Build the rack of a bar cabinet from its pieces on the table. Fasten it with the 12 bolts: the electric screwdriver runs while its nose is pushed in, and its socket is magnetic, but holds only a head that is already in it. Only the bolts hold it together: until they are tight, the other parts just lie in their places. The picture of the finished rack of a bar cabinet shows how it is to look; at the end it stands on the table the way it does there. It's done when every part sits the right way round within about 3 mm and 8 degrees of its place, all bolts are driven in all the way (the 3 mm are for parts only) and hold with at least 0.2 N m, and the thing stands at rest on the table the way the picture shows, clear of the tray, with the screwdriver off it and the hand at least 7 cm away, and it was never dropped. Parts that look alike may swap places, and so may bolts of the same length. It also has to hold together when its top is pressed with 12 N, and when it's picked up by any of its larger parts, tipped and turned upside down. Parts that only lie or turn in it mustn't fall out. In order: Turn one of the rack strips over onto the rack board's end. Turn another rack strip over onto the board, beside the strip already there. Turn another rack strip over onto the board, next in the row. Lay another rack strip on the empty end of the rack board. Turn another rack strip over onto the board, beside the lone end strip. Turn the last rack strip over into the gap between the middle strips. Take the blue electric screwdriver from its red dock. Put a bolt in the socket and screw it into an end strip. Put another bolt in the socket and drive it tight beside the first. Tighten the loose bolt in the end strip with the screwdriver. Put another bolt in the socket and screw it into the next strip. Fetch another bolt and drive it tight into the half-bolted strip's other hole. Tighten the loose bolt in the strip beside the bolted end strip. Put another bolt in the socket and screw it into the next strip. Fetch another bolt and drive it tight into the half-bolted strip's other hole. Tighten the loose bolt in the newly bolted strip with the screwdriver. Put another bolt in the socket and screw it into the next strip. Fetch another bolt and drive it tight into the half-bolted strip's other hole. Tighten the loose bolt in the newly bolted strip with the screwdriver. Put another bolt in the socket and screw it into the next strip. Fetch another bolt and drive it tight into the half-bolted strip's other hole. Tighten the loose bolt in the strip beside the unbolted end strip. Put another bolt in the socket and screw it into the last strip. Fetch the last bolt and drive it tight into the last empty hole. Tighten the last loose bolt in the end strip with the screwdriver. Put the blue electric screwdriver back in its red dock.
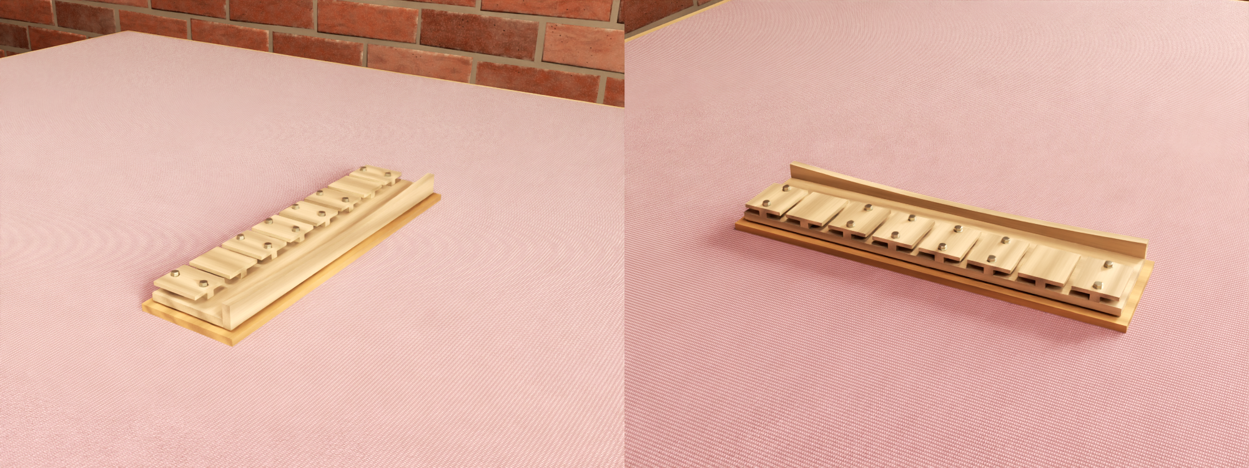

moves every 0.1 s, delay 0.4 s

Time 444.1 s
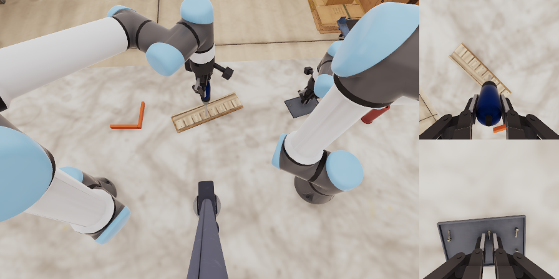C566 R609707391500600500597500524010 L495657368504600500466501406036

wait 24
R500502499500500500495
R500502499500500500495 L500500501
R500502500500500500494 L501502501
L501502500
L500502500
hold
L500501500
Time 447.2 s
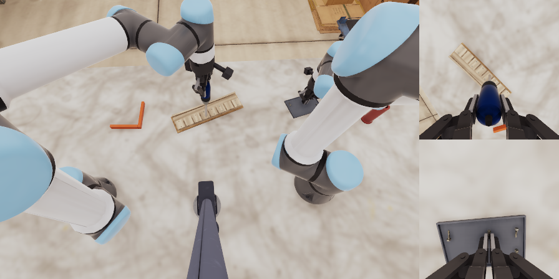C566 R609707391500600500597500524002 L495657368504600500466501406036

L500501500
L500501500
hold
hold
hold
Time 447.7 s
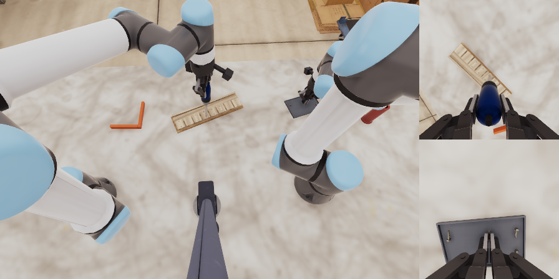C566 R609707391500600500597500524002 L495658368504600500466501406036

hold
hold
hold
hold
hold
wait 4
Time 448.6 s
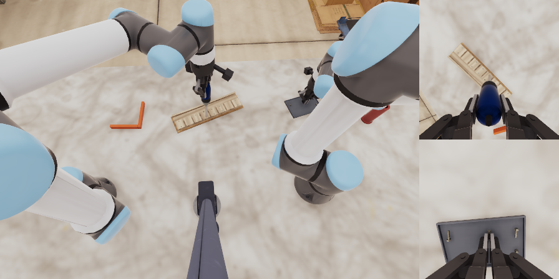C566 R609707391500600500597500524002 L495659368504600499466501406036

hold
hold
hold
hold
hold
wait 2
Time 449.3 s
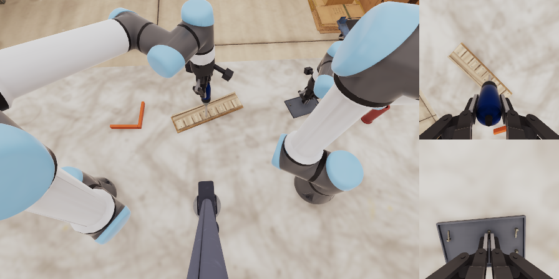C566 R609707391500600500597500524002 L495659368504600499466501406036

hold
hold
hold
hold
hold
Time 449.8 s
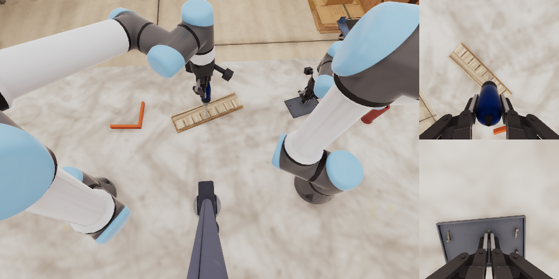C566 R609707391500600500597500524002 L495659368504600499466501406036

R500501499 L500501500
R500498499 L500502500
R499494500 L500503500
R499487500500499501500 L500504500
R496482499501497502500 L500505500
R487480498503494504500
R478481497504491505500 L499503501
R471484494505489507500
